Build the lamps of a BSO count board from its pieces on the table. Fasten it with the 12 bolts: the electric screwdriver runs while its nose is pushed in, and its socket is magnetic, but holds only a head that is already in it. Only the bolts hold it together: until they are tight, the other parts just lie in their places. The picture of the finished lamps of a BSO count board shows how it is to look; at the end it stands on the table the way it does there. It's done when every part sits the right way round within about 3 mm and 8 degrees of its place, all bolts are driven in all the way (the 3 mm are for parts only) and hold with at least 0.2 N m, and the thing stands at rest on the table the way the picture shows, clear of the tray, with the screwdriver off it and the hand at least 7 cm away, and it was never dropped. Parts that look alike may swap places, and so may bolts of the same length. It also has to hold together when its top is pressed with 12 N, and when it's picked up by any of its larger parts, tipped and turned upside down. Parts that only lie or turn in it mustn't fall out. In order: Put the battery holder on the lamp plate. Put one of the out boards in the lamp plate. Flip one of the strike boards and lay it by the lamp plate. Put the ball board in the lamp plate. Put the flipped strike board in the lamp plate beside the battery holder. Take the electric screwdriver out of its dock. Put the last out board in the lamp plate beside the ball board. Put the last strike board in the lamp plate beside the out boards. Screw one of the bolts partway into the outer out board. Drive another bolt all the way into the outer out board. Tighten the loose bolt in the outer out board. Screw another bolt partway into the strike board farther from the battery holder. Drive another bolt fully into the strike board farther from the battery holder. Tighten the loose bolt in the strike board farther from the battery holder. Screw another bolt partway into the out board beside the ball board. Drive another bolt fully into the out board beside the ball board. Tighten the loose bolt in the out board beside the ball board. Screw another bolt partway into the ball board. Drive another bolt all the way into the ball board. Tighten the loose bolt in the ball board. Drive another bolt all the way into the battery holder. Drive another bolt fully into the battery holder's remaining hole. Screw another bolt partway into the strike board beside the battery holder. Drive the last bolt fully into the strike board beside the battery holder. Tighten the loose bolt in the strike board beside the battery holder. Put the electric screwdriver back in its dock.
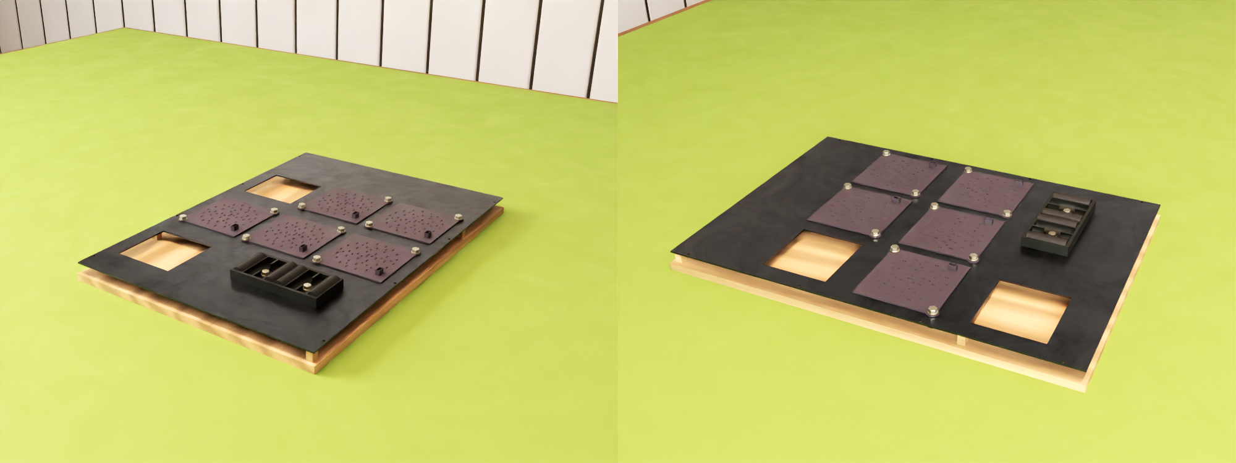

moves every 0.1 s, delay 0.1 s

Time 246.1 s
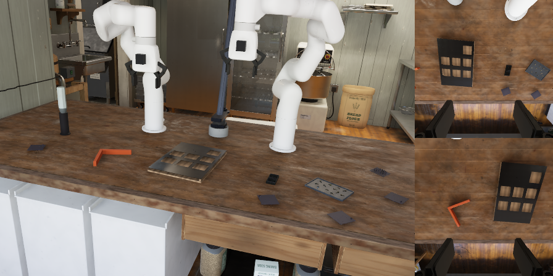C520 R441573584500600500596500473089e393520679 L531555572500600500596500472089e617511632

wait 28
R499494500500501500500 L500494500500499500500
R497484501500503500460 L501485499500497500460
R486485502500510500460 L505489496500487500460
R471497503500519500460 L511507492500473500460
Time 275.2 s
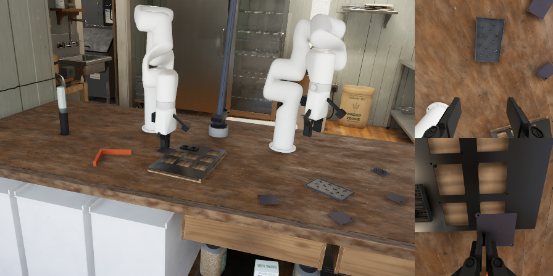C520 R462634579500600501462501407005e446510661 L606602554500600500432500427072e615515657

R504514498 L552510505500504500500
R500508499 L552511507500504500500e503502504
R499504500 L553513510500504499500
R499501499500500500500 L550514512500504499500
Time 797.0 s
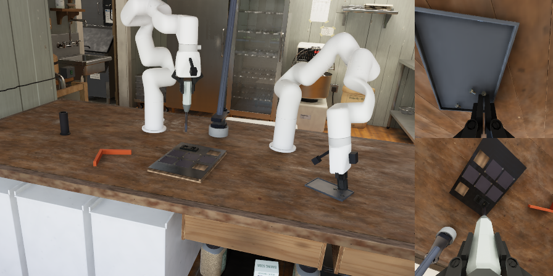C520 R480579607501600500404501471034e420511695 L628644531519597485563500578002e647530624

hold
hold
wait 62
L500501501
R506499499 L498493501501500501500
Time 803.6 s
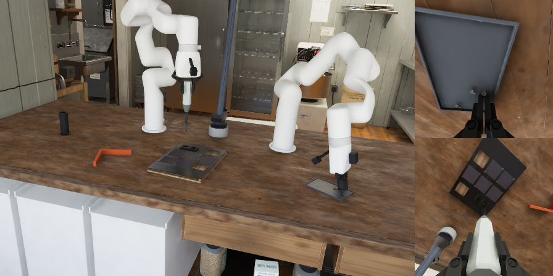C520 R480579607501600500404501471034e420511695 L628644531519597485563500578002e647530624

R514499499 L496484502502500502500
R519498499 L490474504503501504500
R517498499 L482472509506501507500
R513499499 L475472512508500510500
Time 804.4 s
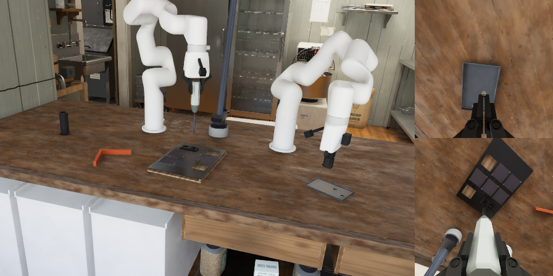C520 R489579606501600500404501471034e424510691 L610624540494600505563500577002e648531633

L462481518512500515500
L460482519512501514500
L457485521513501514500
L455490521513501515500
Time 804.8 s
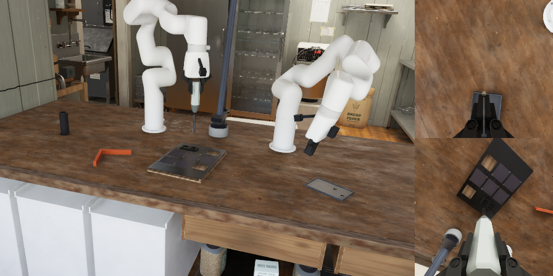C520 R489579606501600500404501471034e424510691 L593616549474594522564500577002e651534631

L454493521512501515500
L454496522512501514500
L453499523512500513500e510516483
L452500524511500513500
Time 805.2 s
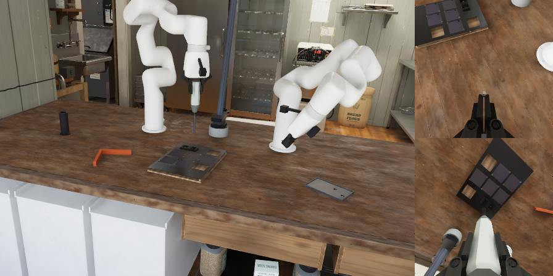C520 R489579606501600500404501471034e424510691 L575614557458583536565500576002e653537626

L451499525510501512500
L452498523509501511500
L452499524508500511500
L453499523507500510500
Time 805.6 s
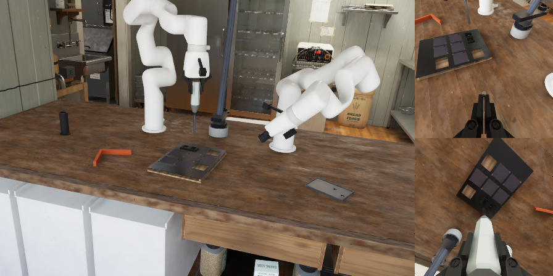C520 R489579606501600500404501471034e424510691 L552614569444567549566500575002e656545615

L454500523507500508500
L453503523506500507500
L452507523505500507500
L455511522504500506500
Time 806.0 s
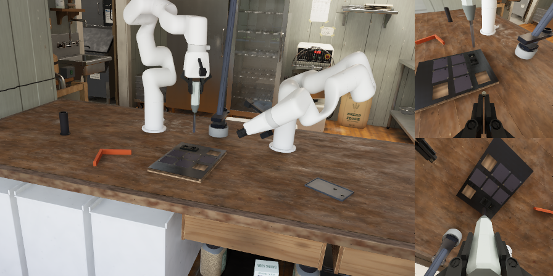C520 R489579606501600500404501471034e424510691 L531615579438556555567500575002e654549602

L455515522504500505500
L456519520503500504500
L458522519502500504500
L459525519
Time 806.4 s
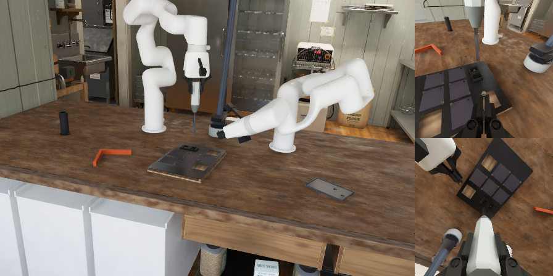C520 R489579606501600500404501471034e424510691 L512622588436548560568499573002e644555585

L461525519500499502500
L466521518
L472516515
L477510513
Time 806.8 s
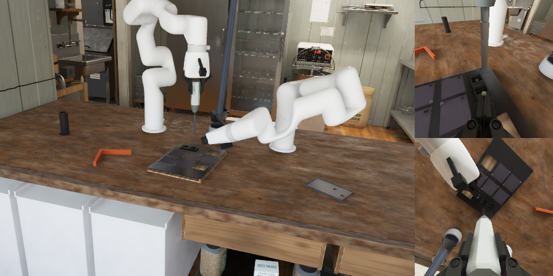C520 R489579606501600500404501471034e424510691 L498631596435546560568500573002e631561572

L482506513
L487503509
L492501506500500501500
L496501503
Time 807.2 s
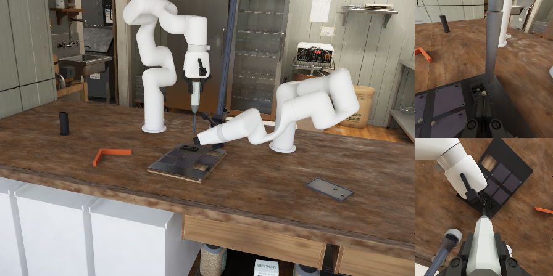C520 R489579606501600500404501471034e424510691 L492633601435546560568500573002e624562568

hold
hold
hold
hold
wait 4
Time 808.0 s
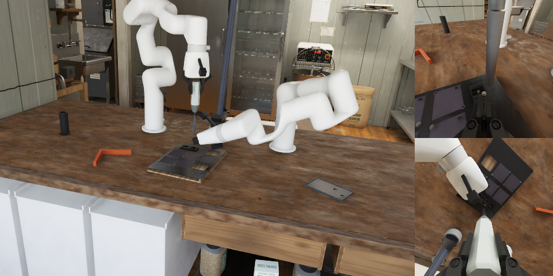C520 R489579606501600500404501471034e424510691 L491633601435546560568500574002e624562567

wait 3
R500500500
R500503496
R499506493
R499507494
R500504497
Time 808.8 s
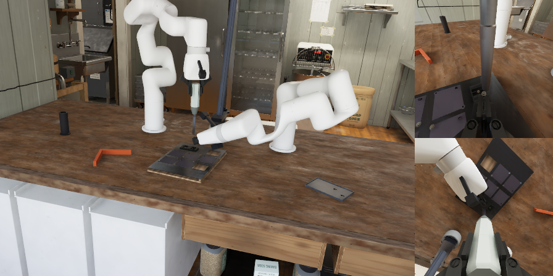C520 R488581604501600500404501471034e425509689 L491633601435546560568500574002e624562567

R500503499 L500499500
R500501499
R500500499
hold
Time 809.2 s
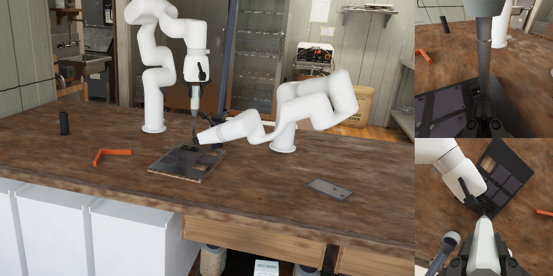C520 R488583603501600500404501471034e425509689 L491633601435546560568500574002e624562567

R500500500
R501500500
hold
R501500501
R499500502
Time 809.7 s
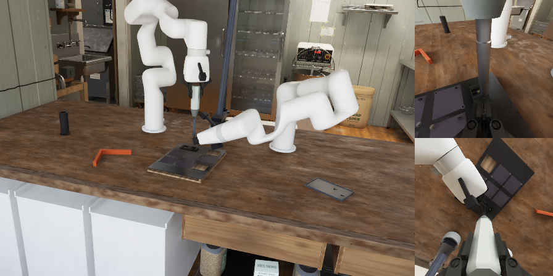C520 R489583603501600500404501471034e425509689 L491633601435546560568500574002e624562567

hold
R498500500
R498500499
R499500498
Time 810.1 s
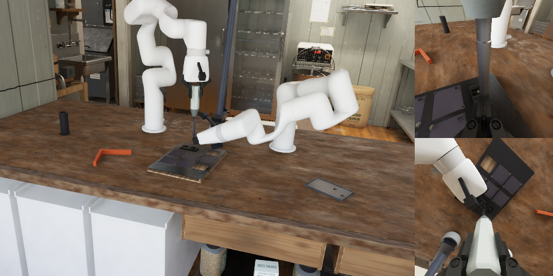C520 R488583603502600500404502471034e425509690 L491633601435546560568500574002e624562567

hold
R501500499
R502500500
R501500501
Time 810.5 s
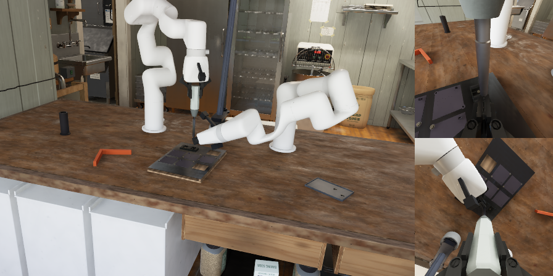C520 R488583603501600500404501471034e425509689 L491633601435546560568500574002e624562567

hold
hold
hold
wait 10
R500500500500503500500
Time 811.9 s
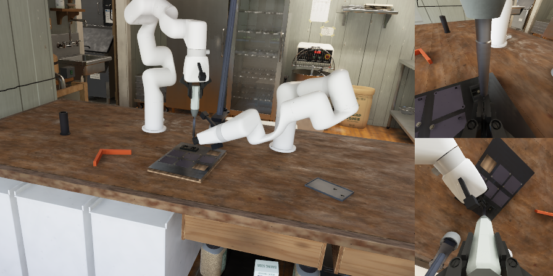C520 R488583603501600500404501471034e425509689 L491633601435546560568500574002e624562567

R500500500500507500500
R500499500500512500500
R500499500500517500500
R500499500500519500500
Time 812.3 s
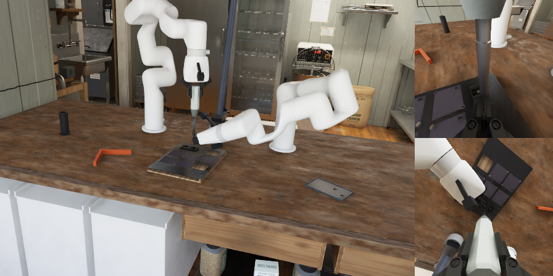C520 R488583603501600500401501484034e426509690 L491633601435546560568500574002e624562567

R500500500500519500500
R501500500500519500500
R500500500500519500500
R500499500500519500500
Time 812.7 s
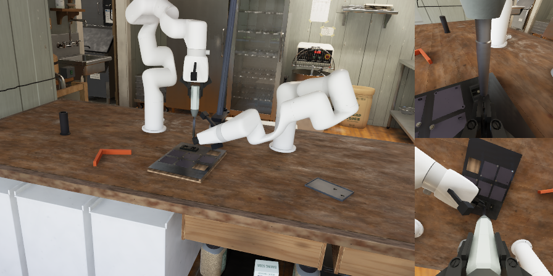C520 R488583603501600500401501514034e427509691 L491633601435546560568500574002e624562567

R500499500500519500500
R500500500500519500500
R500500500500519500500
R500500500500519500500
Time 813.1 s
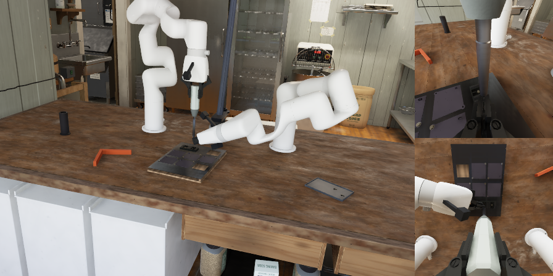C520 R488583603501600499409501542034e428509691 L491633601435546560568500574002e624562567

R500500500500519500500
R500500500500517500500
R500500500500516500500e499500500
R500500500500514500500
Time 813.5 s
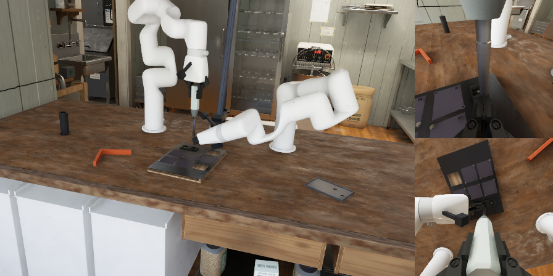C520 R488583603500600499424501565034e429509692 L491633601435546560568500574002e624562567

R500501500500511500500
R500501500500507500500
hold
R500501500500501500500
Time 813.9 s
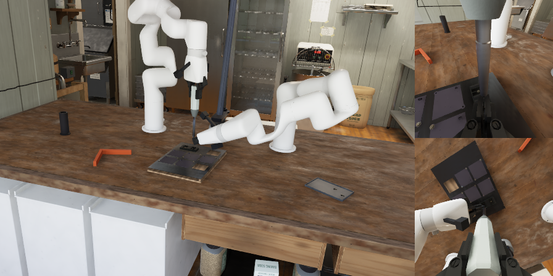C520 R488583603500600499434501575034e429509692 L491633601435546560568500574002e624562567

hold
hold
hold
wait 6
R500500500500497500500
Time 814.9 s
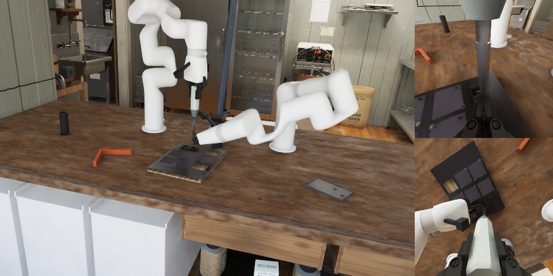C520 R488583603500600499434501576034e429509692 L491633601435546560568500574002e624562567

R500499501500492500500
R500499500500485500500
R500499500500479500500
R500499499500475500500
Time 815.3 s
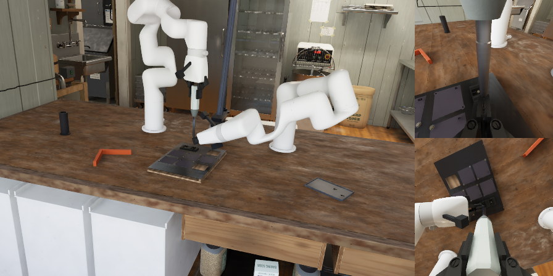C520 R488583603500600499420501560034e428509692 L491633601435546560568500574002e624562567

R501499500500473500500
R501500500500473500500
R500500500500473499500
R500499500500473499500
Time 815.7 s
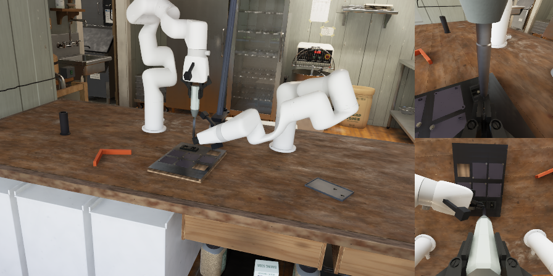C520 R488583603501600499403501523034e427509691 L491633601435546560568500574002e624562567

R501498499500474500500
R501498500500474500500
R500498500500473499500
R500498500500473499500
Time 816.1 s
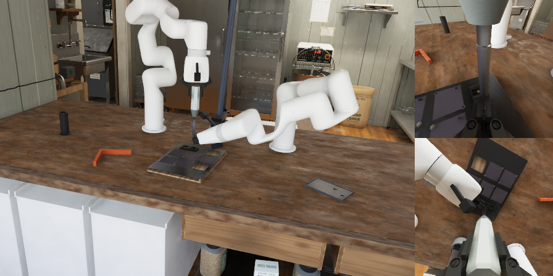C520 R489583603501600500402501482034e426509690 L491633601435546560568500574002e624562567

R501498499500474500500
R501499500500475499500e495500494
R500499500500477499500
R500499500500480499500
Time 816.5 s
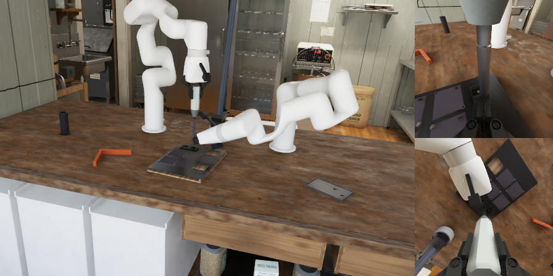C520 R489583603501600500413501451034e425509688 L491633601435546560568500574002e624562567

R501499500500483499500
R500499500501488499500
R501500500500493499500
hold
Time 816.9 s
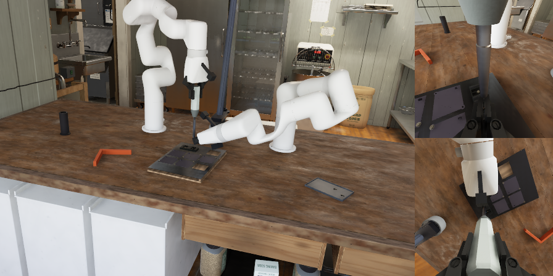C520 R489583603501600500427501432034e424509688 L491633601435546560568500574002e624562567

R500499500
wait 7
L500500500500500500506
hold
hold
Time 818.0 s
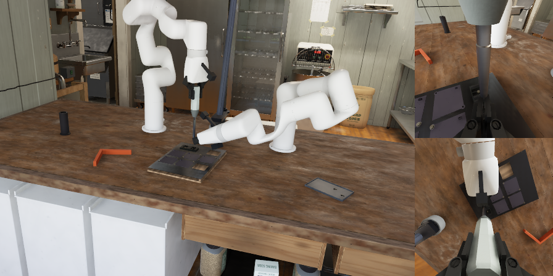C520 R489583603501600500427501432034e424509688 L491633601435546560568500573002e624562567

hold
hold
R500499500500500501500
hold
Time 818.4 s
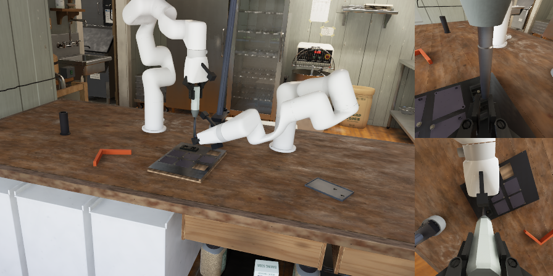C520 R489584603502600500427502432034e423509688 L491633601435546560568500574012e624562567

hold
hold
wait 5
L500500499
L505501495
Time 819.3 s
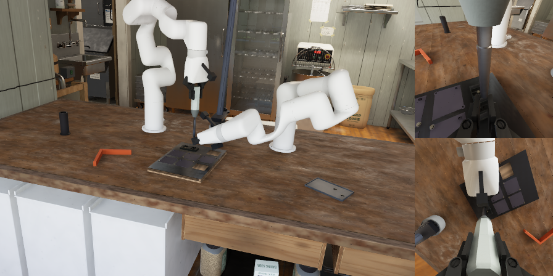C520 R489584603501600500427501432034e424509688 L491633601435546560568500573012e624562567

L512502492499500499500
L517505497498500497500
R500500500 L519507505496500496500
R499507500 L515510510496500495500
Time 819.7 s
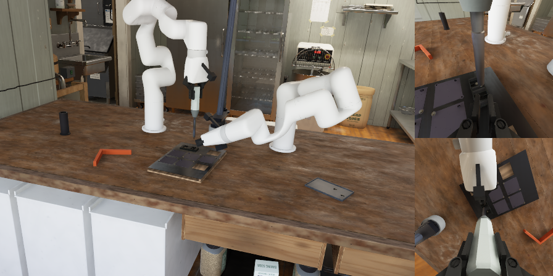C520 R489584603501600500427501432034e424509688 L498635600436550558568500574012e628558571

R499514500 L509511508497500496500
R499517501 L504509506
R500515500 L502507502
R499512500
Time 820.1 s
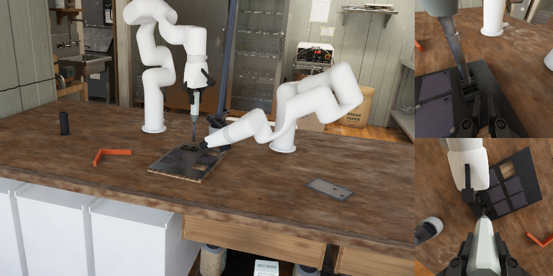C520 R489591603501600500427501432034e424509687 L500639602438554557568500573012e627556571

R499508500 L500501500
R500503500
hold
hold
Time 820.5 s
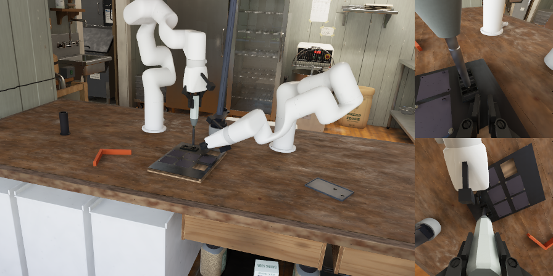C520 R488593603501600500427501432034e425509687 L500639602438554557568500574012e627556571

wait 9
R500500500 L500501500
R500502500
R500505500 L500501500
R500505500 L500502500
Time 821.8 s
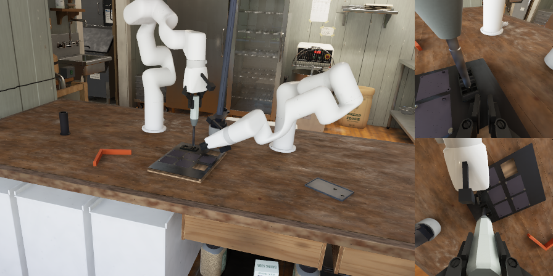C520 R488594603501600500427501432034e425509686 L500639602438554557568500573012e627556571

R500503500 L500503500
hold
R500500500 L500501500
L500501500
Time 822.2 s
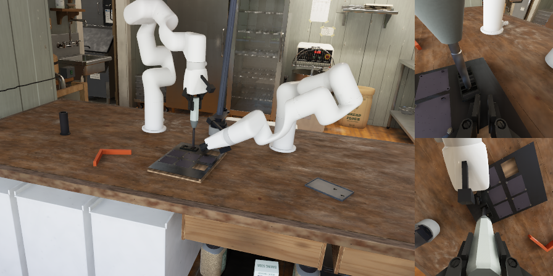C520 R488595603501600500427501432034e425509686 L500640602438554557568500573012e626557570

R500500499 L500502500
hold
R501499500 L500503500
R500499501
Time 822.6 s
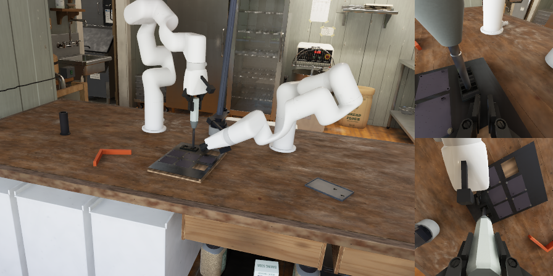C520 R488596603501600500427501432034e425509686 L500640602438554557568500573012e626557570

hold
hold
R500499499
hold
R501499499
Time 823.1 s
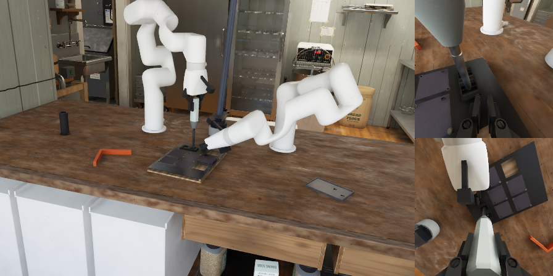C520 R488596603501600500427501432034e425509686 L500640602438554557568500573012e626557570

R501499500
hold
R500500501
hold
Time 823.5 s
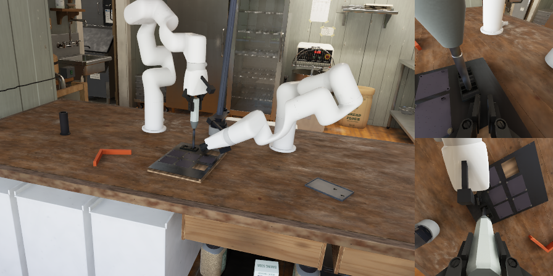C520 R489596603501600500427501432034e425509686 L500640602438554557568500573012e626557570

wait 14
R500500500
hold
R499500500
R500500499 L500503501
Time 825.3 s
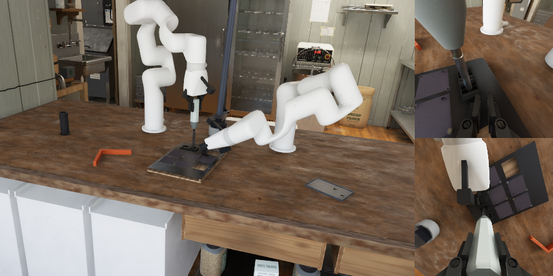C520 R489597603501600500427501432034e425509686 L500640602438554557568500573012e626557570

hold
hold
R500499500
hold
hold
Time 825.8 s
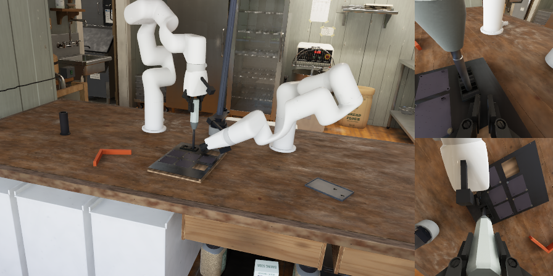C520 R489597603501600500427501432034e426509686 L500640602438554557568500573012e626557570

R499500500
hold
hold
R500500500
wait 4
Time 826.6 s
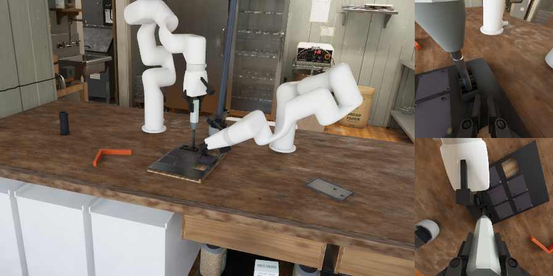C520 R488597603502600500427501432034e426509686 L500640602438554557568500573012e626557570

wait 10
R500501500
R500502500
R500503500
R499504500
R499505500
R500505500
hold
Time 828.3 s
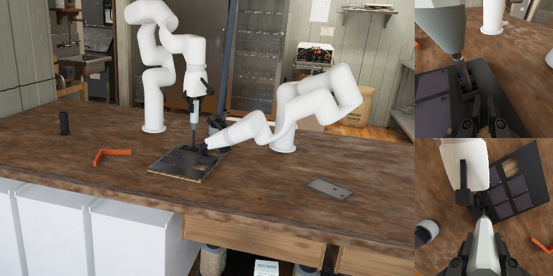C520 R488598603502600501427502432034e426509685 L500640602438554557568500573012e626557570

hold
hold
hold
hold
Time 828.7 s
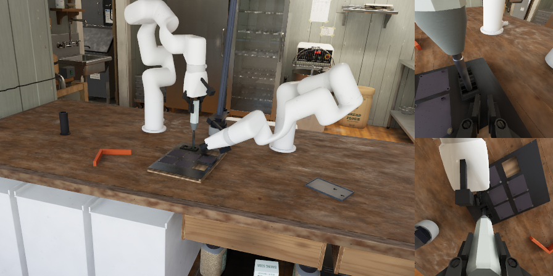C520 R489598603501600501427501432034e426509685 L500640602438554557568500573012e626557570

hold
hold
hold
hold
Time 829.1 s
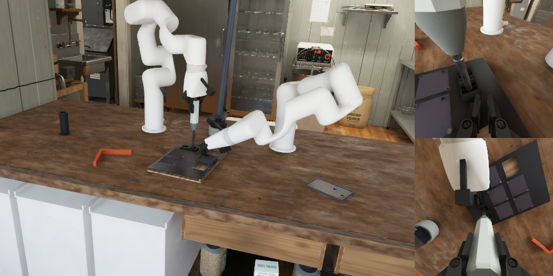C520 R489598603501600501427501432034e426509685 L500640602438554557568500573012e626557570

hold
hold
hold
hold
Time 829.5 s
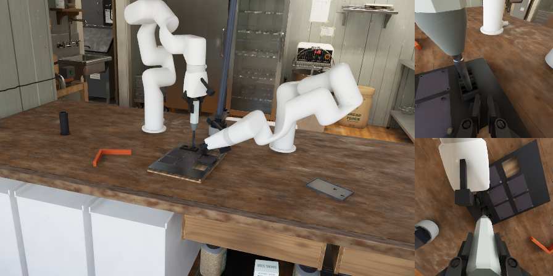C520 R489598603501600501427501432034e426509685 L500640602438554557568500573012e626557570

hold
hold
hold
hold
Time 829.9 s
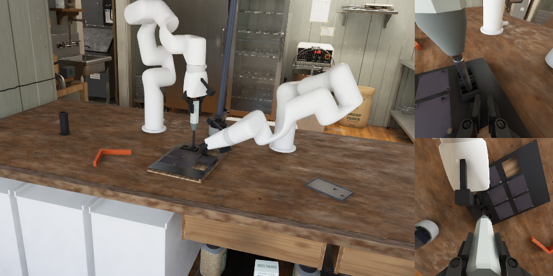C520 R489598603501600501427501432034e426509685 L500640602438554557568500573012e626557570

hold
hold
hold
hold
